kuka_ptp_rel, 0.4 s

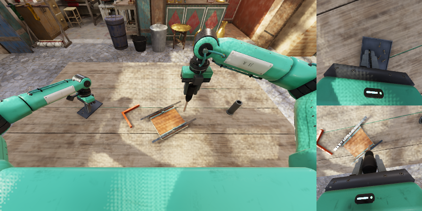R joints 87 41 -76 116 -86 102 76, 495 -149 268, -2 0 -100, 0 -100 0, 37. L joints 68 56 -85 81 78 -95 -5, 565 476 22, -29 18 -94, 50 86 0, 6. Torso joints 611. Base. Head 0 52. Camera 131 1 635, 61 0 -79, 0 -100 0

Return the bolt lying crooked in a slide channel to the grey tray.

R: GRIP(27.9)
L: PTP_REL {A1 -0.05, A2 -0.06, A3 0.02, A4 -0.04, A5 0.01, A6 -0.01, A7 0.00}
L: GRIP(20.9)
